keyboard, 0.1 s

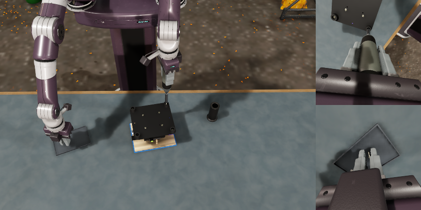R -389 1069 602, 0 100 0, -99 0 15, 12. L 30 818 728, 0 100 1, -32 -1 95, 35. Base. Camera 1101, 0 81 59, 100 1 0

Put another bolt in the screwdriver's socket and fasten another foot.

L> f1 w1 x9
